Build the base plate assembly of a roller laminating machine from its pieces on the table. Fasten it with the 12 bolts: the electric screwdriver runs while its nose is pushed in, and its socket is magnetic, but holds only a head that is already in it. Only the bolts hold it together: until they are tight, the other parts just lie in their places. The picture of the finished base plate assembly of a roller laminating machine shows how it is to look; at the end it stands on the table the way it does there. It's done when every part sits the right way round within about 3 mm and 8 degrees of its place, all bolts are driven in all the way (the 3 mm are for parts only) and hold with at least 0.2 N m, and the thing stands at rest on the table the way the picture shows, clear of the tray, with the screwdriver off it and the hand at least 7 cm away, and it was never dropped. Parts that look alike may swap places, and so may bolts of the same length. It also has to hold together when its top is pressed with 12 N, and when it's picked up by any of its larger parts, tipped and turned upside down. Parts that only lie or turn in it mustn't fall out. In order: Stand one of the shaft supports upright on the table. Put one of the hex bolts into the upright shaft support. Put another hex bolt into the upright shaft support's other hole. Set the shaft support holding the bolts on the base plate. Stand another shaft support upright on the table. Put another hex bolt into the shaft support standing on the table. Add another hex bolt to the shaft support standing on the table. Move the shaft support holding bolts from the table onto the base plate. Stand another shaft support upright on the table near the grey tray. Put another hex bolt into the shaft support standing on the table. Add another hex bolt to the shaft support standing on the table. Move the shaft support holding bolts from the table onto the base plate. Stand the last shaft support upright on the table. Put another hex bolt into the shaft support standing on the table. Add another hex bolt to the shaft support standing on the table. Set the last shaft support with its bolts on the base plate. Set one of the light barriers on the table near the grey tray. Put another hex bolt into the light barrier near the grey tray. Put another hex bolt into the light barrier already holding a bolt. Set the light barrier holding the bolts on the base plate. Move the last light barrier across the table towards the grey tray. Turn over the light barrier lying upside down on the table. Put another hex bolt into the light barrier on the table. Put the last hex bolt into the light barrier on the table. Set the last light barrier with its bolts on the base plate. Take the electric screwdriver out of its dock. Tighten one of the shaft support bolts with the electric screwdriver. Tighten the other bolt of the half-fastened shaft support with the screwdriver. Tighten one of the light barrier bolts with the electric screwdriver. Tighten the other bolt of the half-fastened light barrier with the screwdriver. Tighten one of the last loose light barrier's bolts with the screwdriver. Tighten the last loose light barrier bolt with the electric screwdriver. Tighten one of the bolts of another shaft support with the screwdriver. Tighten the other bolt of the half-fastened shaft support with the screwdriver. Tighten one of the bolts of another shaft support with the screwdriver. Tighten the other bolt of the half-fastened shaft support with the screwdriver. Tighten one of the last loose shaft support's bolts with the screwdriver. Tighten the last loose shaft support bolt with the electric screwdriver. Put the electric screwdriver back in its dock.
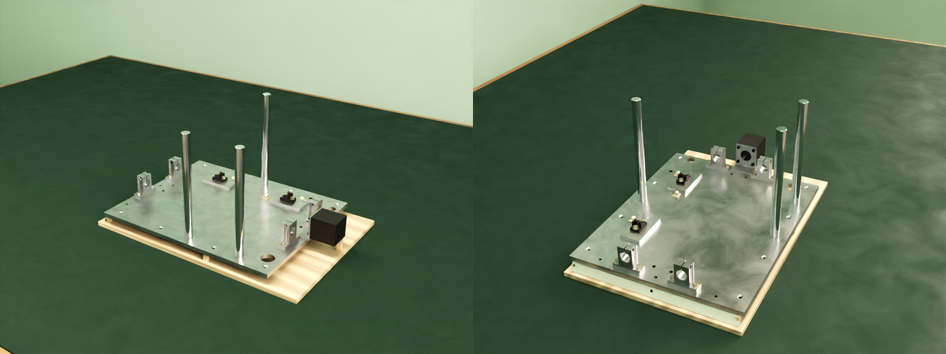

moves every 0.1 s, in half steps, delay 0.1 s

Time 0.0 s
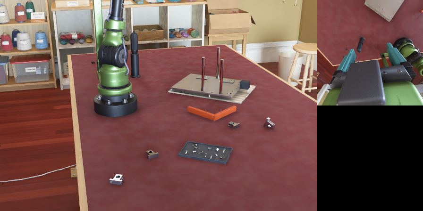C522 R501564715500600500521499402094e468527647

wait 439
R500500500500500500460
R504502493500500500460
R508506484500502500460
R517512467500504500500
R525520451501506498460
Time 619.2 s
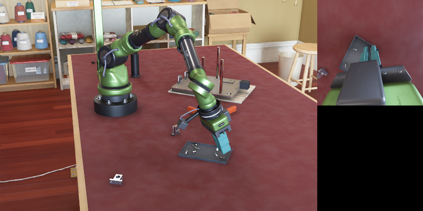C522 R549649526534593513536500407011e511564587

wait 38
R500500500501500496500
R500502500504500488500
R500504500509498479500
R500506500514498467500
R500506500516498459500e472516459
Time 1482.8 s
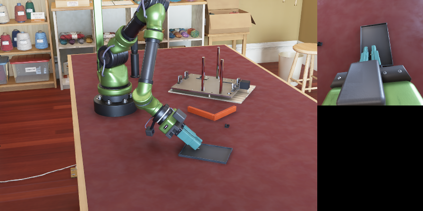C522 R531652541575562478472500404011e499549590

R496502502
R500502500
hold
R504500498
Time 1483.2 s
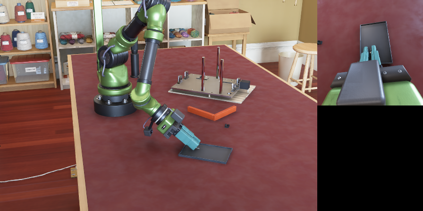C522 R531653541575562478472500404011e500549590

hold
R500500500500500500497
hold
R500500500
R500500500500500500507
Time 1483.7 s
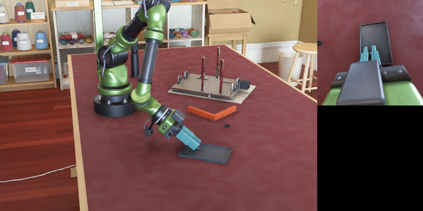C522 R531653541575562478472500404011e500549590

R500500500500500500497
hold
hold
R500500500500500500507
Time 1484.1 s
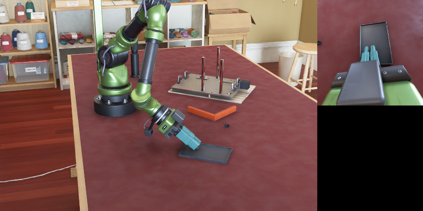C522 R531653541575562478472500404006e500549590

hold
R500500500500500500507
hold
hold
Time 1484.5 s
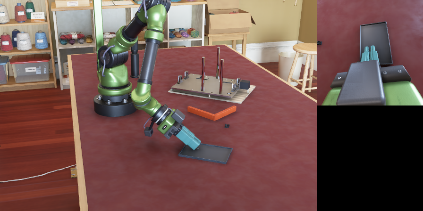C522 R531653541575562478472500404006e500549590

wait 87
R500496500
R502490501e502496510
R503484503
R505476507499498504500
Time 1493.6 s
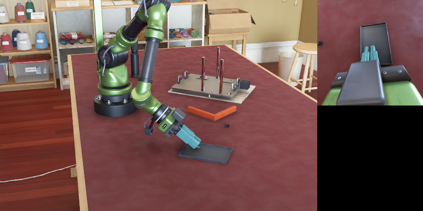C522 R531650542575562478472500404006e500548592

R509464515495492509500
R517456524493484515500
R524454537490476525500
R529456547485470534500
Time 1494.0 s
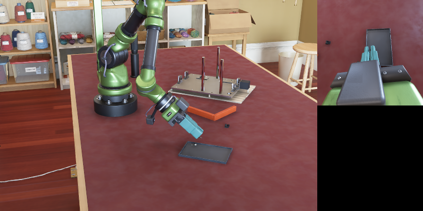C522 R535641548568572483486490401006e497540603

R534462553483464540500
R536468557481462542500
R536476557480460543500e499486574
R537484556479460545500
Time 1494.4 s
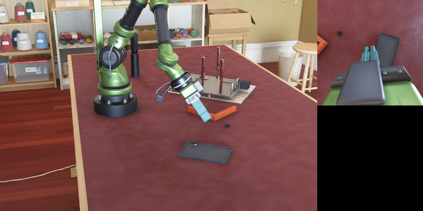C522 R541635558550586488514478404006e495534620

R539494557479460545500
R537502559480460543500
R537508556482460544500
R537512553481460546500
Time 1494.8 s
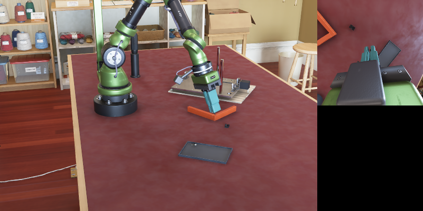C522 R549635570524596485549475417006e502538635

R537520553481460546500
R537526553480460543500
R538534552480460543500
R536540547481462542500
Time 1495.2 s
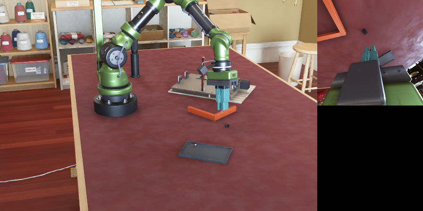C522 R558641582495596471581487442006e513550648

R531544541484468536500
R523542532489474527500
R515536523493482518500
R510528516497490510500
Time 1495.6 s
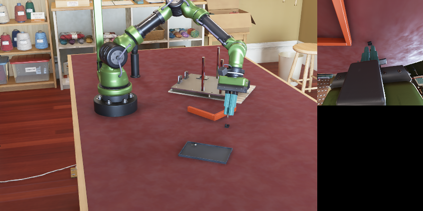C522 R563649588483591462590499457006e520562656

R505516509
R500508503499498502500
hold
hold
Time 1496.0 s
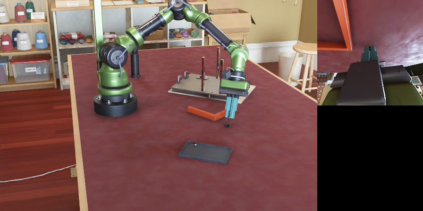C522 R563651589482590461591500459006e521564657

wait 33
R498502499
R498504496
R497506495500498500500
R495508493
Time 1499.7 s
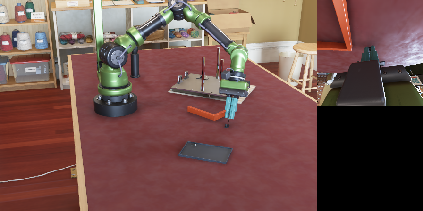C522 R563651588483590461591500459006e521564656

R495508493500498500500
R498508493
R498508496
hold
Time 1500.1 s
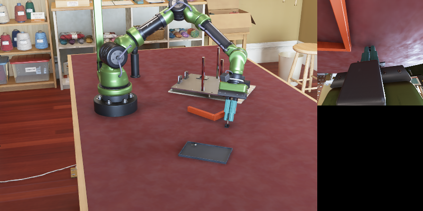C522 R562653587483590461592500460006e521565656

R500504500
R502502501
hold
R497500500
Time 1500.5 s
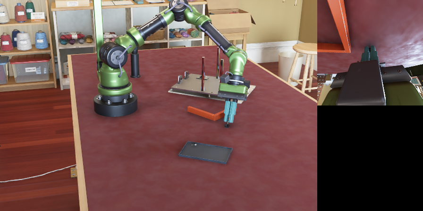C522 R562654587483590461592500460006e521565656

hold
R498500499
R500500497
R503502497
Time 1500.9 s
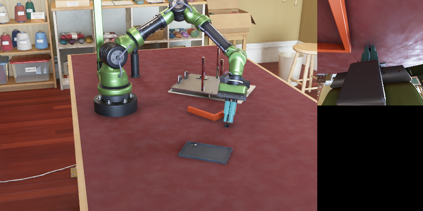C522 R562654587483590461592500460006e521565656

hold
R503502500
R503502503
hold
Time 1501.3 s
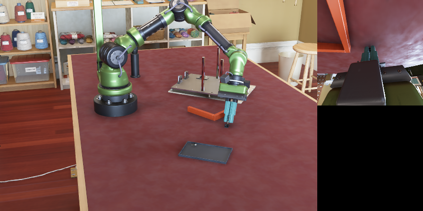C522 R562654587483590461592500460006e522565656

R500502503
R499502502
R499502502
R500504500
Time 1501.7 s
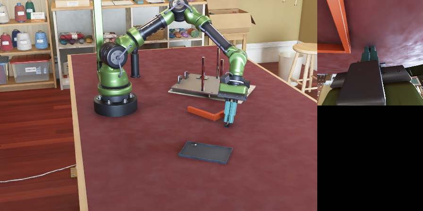C522 R562654587483590461592500460006e522565656

hold
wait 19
R500500500500500500514
R500500500500500500506
hold
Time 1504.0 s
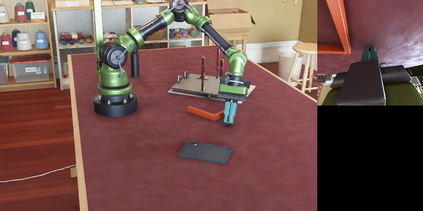C522 R562654587483590461592500460006e522565656

hold
hold
hold
hold
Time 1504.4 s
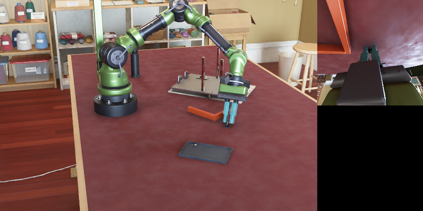C522 R562654587483590461592500460012e522565656

hold
hold
hold
hold
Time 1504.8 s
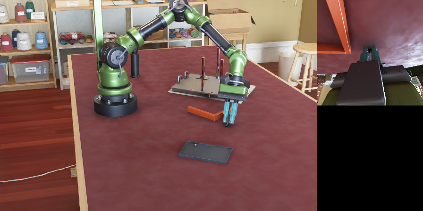C522 R562654587483590461592500460012e522565656

hold
hold
hold
hold
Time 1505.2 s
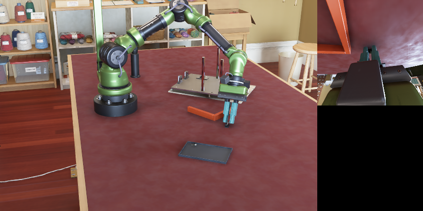C522 R562654587483590461592500460012e522565656

hold
hold
hold
hold
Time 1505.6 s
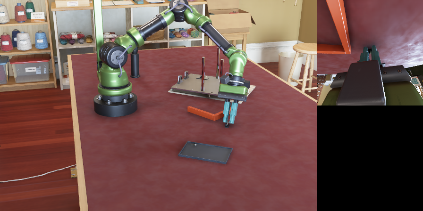C522 R562654587483590461592500460012e522565656

hold
hold
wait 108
R500498500
R500492500
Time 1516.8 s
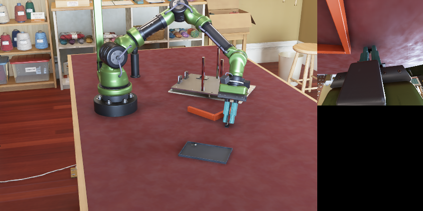C522 R562654587483590461592500460012e522565656

R500484503
R502476504500498500503
R499468502503494503500
R494464498507488504500
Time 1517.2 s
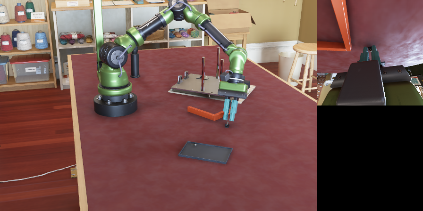C522 R562650588483591461592500461012e520562656

R484464487512478507500e481456469
R476468475518468510496
R469476465525458513500
R463482457530450517500
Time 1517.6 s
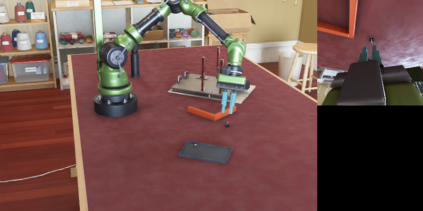C522 R558643584485594468597509479015e516553647

R457488455530446517506
R457492455531446515500
R459494456533446517500
R458496453532444518500
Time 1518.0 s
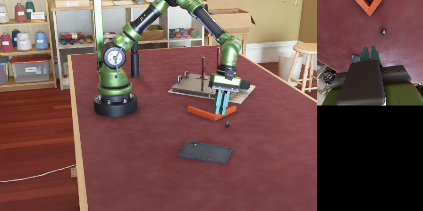C522 R548641573481597486594522527011e514547632

R457498452530444517500
R455500451531446515500
R455504451533446517500
R454506452532446518500
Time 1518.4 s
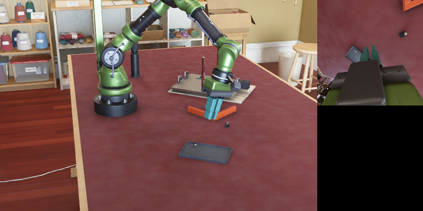C522 R539641563472596500572521566011e514549618

R454510452530446517500
R457512452530446517500
R458516453529448516500
R462520458527454514500
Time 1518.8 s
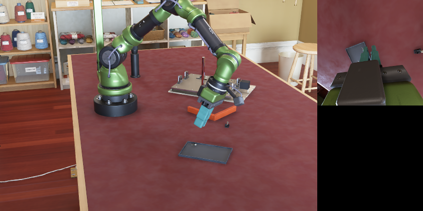C522 R531643554460591507542512590011e516555606

R468522466520464511500e502526460
R478522477515474507500
R490516487507486504500
R497510495503494503500
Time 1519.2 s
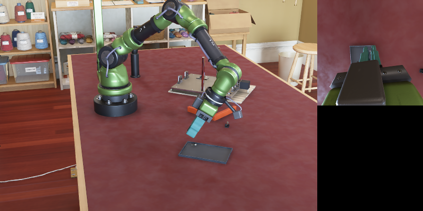C522 R525647548451587509519500598011e516560599

Re506506505
hold
hold
hold
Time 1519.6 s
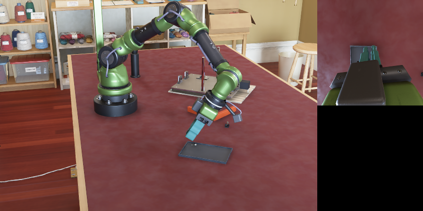C522 R525648547451587509518500598011e517560600

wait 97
R503498500500496500500
R506498499500492500500
R508498496500490500500
R508500496500488500500e507504511
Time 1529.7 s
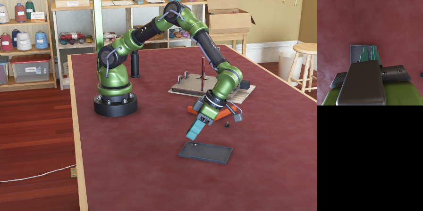C522 R526648547450587507513500599011e517560600

R507502498500490500500
Re510506513
R500502500
hold
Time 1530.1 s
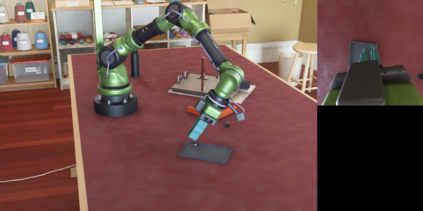C522 R527648547450587504509500600011e519562603

R500500500
hold
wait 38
R500502500502498507500
R500504500506496518500
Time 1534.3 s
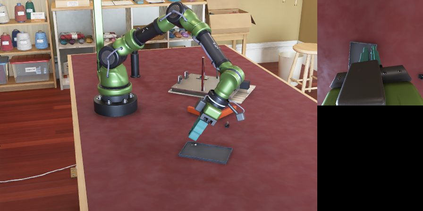C522 R527648547447585505508499600011e520562602

R500508497512494530500
R501510496515492538500
R501510498515492538500
R500510500513494534500
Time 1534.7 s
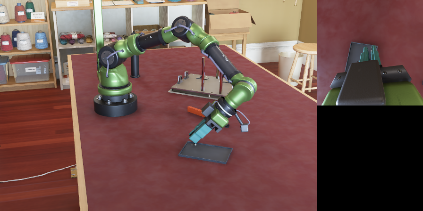C522 R527650546429570509504491600011e525577597

R500510500508496522500
R500512500504498511500
R500510500
R500508500500500500500
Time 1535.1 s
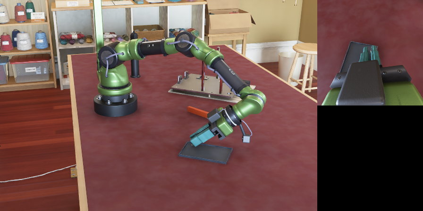C522 R527652546421561510504488599011e526585594

hold
R499500502500500500497
hold
R500500500
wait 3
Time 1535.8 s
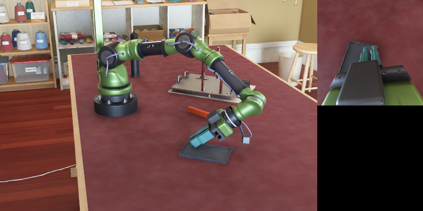C522 R527652546422561510504488599011e526585594

hold
R500500500500500500497
hold
hold
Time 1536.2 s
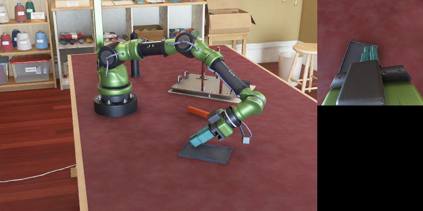C522 R527652546422561510504488599006e526585594

R500500500500500500507
hold
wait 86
R500498500
R500494500
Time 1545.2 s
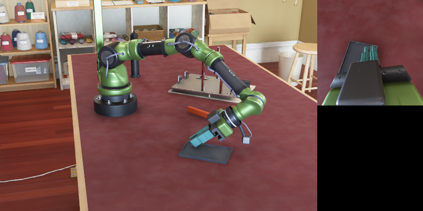C522 R527652546422561510504488599006e526585594

R500486500
R502480501501498498500
R507470504504494493500
R512458507507490485500
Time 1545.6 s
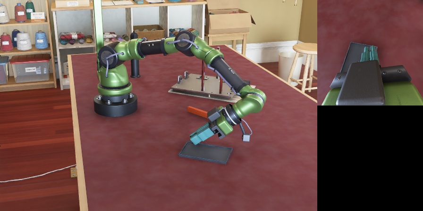C522 R527649547422562510502487599006e526581596

R520452516512482476500
R528452526517476467500
R534458531522472461500
R539466534525468456500
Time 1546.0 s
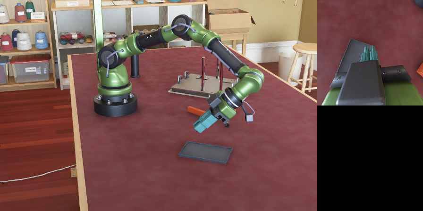C522 R533638551438578506481477596006e521565602

R539474537525466453500
R541482538524466452500e450432511
R542492540525466453500
R541500541525466453500
